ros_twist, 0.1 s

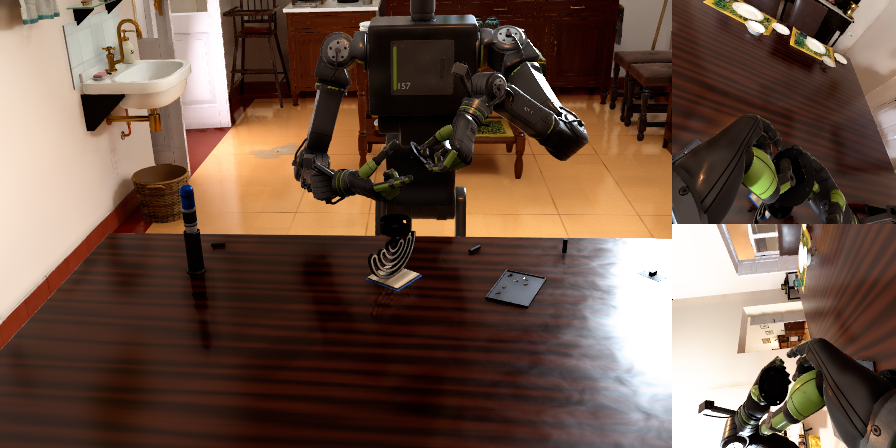R 518 -43 302, -2 80 60, 88 30 -37, 72, tips 15 -12 123, 15 105 124, 6 44 74, -10 40 66, -21 39 59. L 544 4 307, 5 -82 -56, -89 -29 34, 4, tips 17 -33 106, 18 -61 108, 6 -44 66, -10 -42 59, -22 -40 54. Base. Camera 2046 0 828, -91 -11 -40, -11 99 -4

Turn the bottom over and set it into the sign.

right_twist: {linear: {x: -0.049, y: -0.134, z: 0.003}, angular: {x: -0.60, y: -0.44, z: -0.01}}
right_gripper: {position: 0.070}
right_thumb: {thumb_x: 0.002, thumb_y: 0.022, thumb_z: 0.005}
right_index: {index_x: 0.001, index_y: -0.019, index_z: 0.010}
right_middle: {middle_x: 0.000, middle_y: 0.000, middle_z: 0.000}
right_ring: {ring_x: 0.000, ring_y: 0.000, ring_z: 0.000}
right_little: {little_x: 0.000, little_y: 0.000, little_z: 0.000}
left_twist: {linear: {x: -0.018, y: -0.047, z: -0.073}, angular: {x: 0.44, y: -0.33, z: -0.55}}
left_gripper: {position: 0.000}
left_thumb: {thumb_x: 0.000, thumb_y: 0.000, thumb_z: 0.000}
left_index: {index_x: 0.000, index_y: 0.000, index_z: 0.000}
left_middle: {middle_x: 0.000, middle_y: 0.000, middle_z: 0.000}
left_ring: {ring_x: 0.000, ring_y: 0.000, ring_z: 0.000}
left_little: {little_x: 0.000, little_y: 0.000, little_z: 0.000}
cmd_vel: {linear: {x: 0.000, y: 0.000}, angular: {z: 0.00}}
